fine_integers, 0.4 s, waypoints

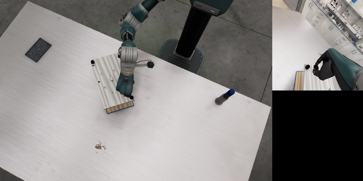R 654 -149 224, 4 1 -100, 95 29 5, 6, tips 15 30 124, 16 58 126, 7 45 63, -10 43 56, -22 42 51. Base. Camera 943 26 1310, -28 -13 -95, -44 90 1
65356,-14880,22408,18495,25056,590,611,1509,3033,12412,1574,5821,12556,684,4466,6274,-977,4308,5584,-2175,4161,5077,0,0,0

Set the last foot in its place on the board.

71463,-20207,21878,24029,23218,5491,0,1562,3925,12127,1677,4969,12274,681,4464,6259,-988,4330,5569,-2120,4127,5104,0,4,0
